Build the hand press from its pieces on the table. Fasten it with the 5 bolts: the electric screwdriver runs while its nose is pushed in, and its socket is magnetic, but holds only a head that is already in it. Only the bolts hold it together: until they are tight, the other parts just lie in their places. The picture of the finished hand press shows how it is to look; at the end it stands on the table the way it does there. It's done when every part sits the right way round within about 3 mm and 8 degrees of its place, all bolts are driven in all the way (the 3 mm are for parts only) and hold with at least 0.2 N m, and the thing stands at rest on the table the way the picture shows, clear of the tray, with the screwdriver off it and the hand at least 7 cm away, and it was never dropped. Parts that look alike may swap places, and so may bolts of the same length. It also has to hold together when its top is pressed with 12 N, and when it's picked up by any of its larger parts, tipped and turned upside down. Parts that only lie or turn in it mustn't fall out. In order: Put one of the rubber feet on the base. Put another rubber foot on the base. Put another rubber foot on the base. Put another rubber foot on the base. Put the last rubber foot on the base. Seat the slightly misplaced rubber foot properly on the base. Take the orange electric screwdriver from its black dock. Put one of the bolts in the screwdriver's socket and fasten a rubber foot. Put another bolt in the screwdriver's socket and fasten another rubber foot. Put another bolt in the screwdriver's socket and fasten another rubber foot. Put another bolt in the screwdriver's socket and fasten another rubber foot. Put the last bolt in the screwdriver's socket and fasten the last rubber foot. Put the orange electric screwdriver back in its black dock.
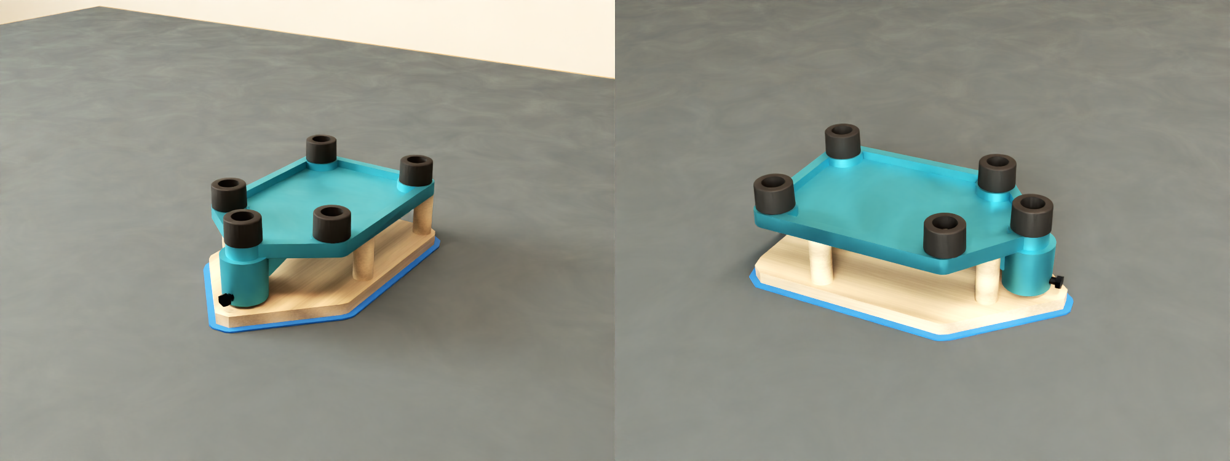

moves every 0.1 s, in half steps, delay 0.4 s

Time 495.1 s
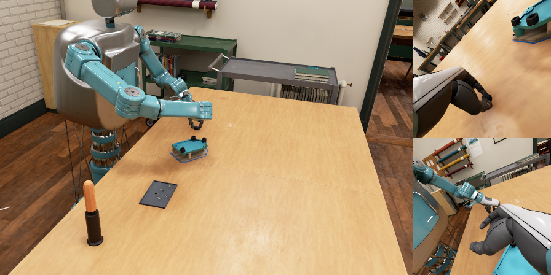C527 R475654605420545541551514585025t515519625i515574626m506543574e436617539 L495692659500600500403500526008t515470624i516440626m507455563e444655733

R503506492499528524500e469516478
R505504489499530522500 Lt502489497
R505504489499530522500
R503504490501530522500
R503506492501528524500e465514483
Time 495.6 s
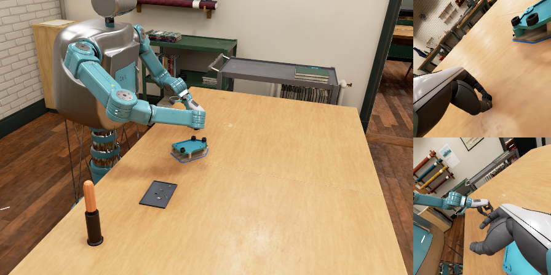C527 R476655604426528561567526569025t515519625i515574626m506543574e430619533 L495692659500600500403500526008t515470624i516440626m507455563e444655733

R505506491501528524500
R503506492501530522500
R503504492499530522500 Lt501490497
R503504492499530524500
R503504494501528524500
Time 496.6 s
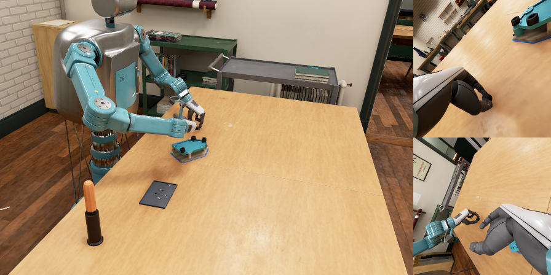C527 R479656600461503592576558530025t515519625i515574626m506543574e413620523 L495692659500600500403500526008t516471624i516440626m507455563e444655733

R501502494501528522500
R501502494499528524500
R501502494499528524500
R501504496499530522500
R501504496499530522500
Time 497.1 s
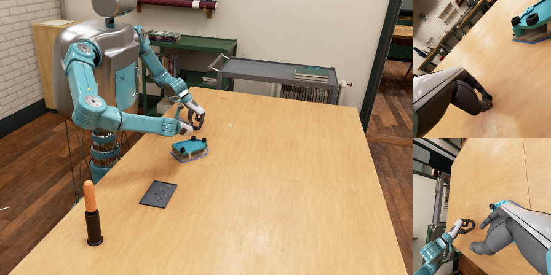C527 R481657599485498599568572512025t515519625i515574626m506543574e408617520 L495692659500600500403500526008t516471624i516440626m507455563e444655733

R501502496501526522500
R501500496500522518500
R501500496500518514500e512466496
R502500498499512510500
R500502500501506506500
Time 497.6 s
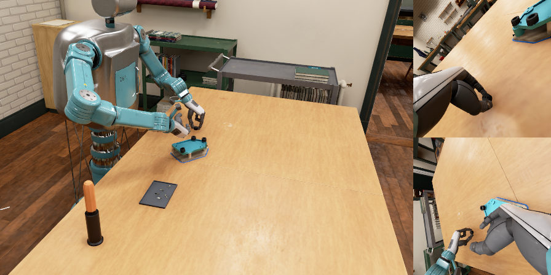C527 R482658598514498599551586495025t515519625i515574626m506543574e405609516 L495692659500600500403500526008t516471624i516440626m507455563e444655733

R500500500
hold
hold
hold
hold
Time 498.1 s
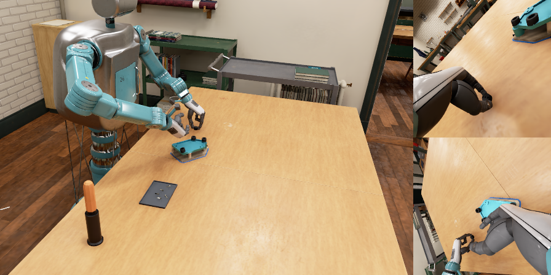C527 R483658597526499597541591490025t515519625i515574626m506543574e407604516 L495692659500600500403500526008t516471624i516440626m507455563e444655733

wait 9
Lt500489497
hold
hold
hold
Lt501490498
hold
hold
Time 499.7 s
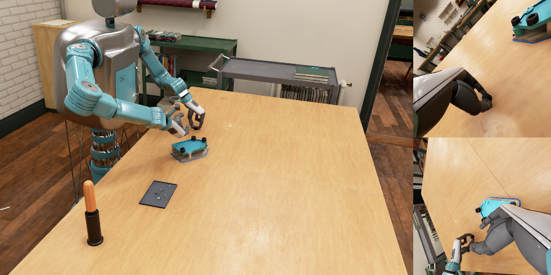C527 R483658597526499597541591490025t515519625i515574626m506543574e407604516 L495692659500600500403500526008t515470624i516440626m507455563e444655733

L500494500
L500482500
L500466498e514490498
L501454496
L503450490496500501500
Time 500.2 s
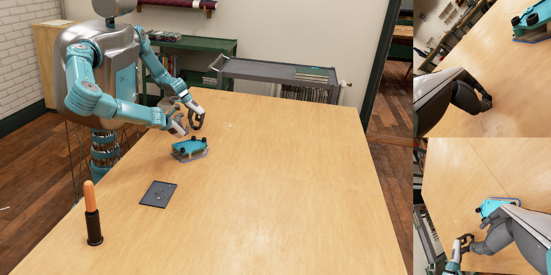C527 R483658597526499597541591490025t515519625i515574626m506543574e407604516 L495692659500600500403500526008t515471624i516440626m507455563e444655733

L504456483490502503500t502489497
L505460475481506507500
L506464469473510510500
L507464463469510512500
L510464458467510513500
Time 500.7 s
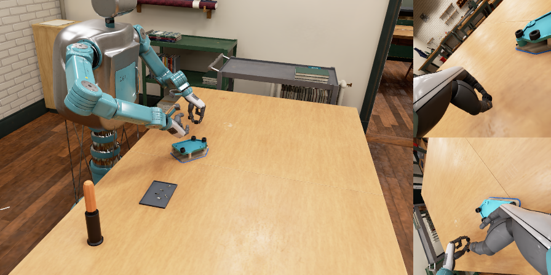C527 R483658597526499597541591490025t515519625i515574626m506543574e407604516 L495681657499600497404500527008t515471624i516440626m507455563e448653731

L510462456465512511500
L510462456465512511500
L508462456465510511500
L508466458467510511500
L505470463467510511500
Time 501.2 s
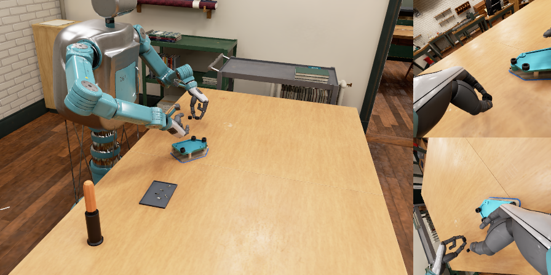C527 R483658597526499597541591490025t515519625i515574626m506543574e407604516 L497671646488595471407499536008t516471624i516440626m507455563e450653730

L503476465465510513500
L500482468465508509500
L496486470464506503500
L490490473464502499500
L488492473464500499500
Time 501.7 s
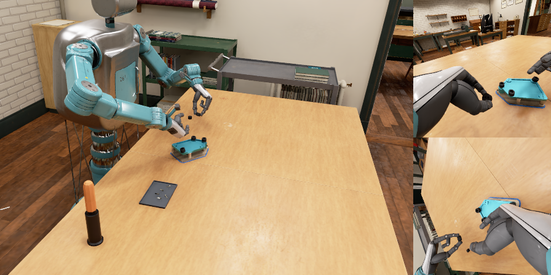C527 R483658597526499597541591490025t515519625i515574626m506543574e407604516 L498662634475580446410502544008t516471624i516440626m507455563e451653728

L486494472464500499500
L484496472463500497500
L482500472463500497500t500489497
L480502472462500499500
L482504474462500499500
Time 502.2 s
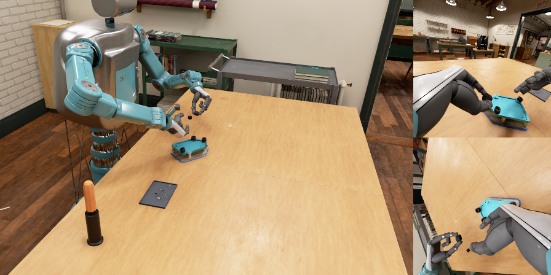C527 R483658597526499597541591490025t515519625i515574626m506543574e407604516 L496659626472559424412516544008t516471624i516440626m507455563e444658726

L483504476464500499500
L485506476464498499500t501490497
L485506476464498499500
L485504478465498497500
L487502480471500496500
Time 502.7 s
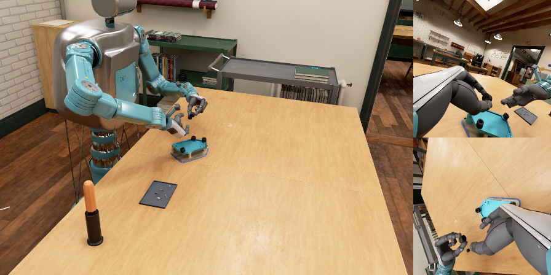C527 R483658597526499597541591490025t515519625i515574626m506543574e407604516 L491658618473530409412531536008t515470624i516440626m507455563e436661724

L490500485477500497500
L492500489484500498500
L495500495490500499500
hold
L500500500498500500500t502489497
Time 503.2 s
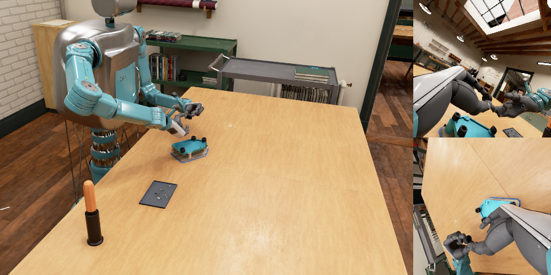C527 R483658597526499597541591490025t515519625i515574626m506543574e407604516 L488658613474506404412541526008t515471624i516440626m507455563e424667710

hold
hold
hold
hold
hold
